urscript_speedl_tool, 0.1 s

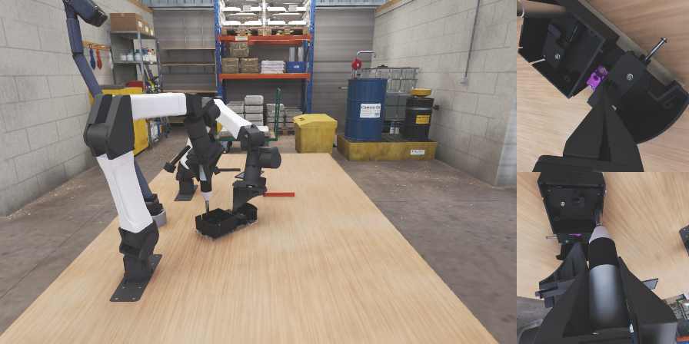R -175 318 957, 17 91 38, -88 -3 47, 36. L -83 436 1007, -16 90 -39, 35 43 84, 0. Camera 498, 0 30 96, 100 1 0

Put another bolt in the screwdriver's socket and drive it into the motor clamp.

speedl(in_tool([0.000, 0.000, 0.000, 0.00, 0.00, 0.00]), a=5) # right
rq_move(167) # right
speedl(in_tool([0.000, 0.000, 0.000, 0.00, 0.00, 0.00]), a=5) # left
rq_move(255) # left
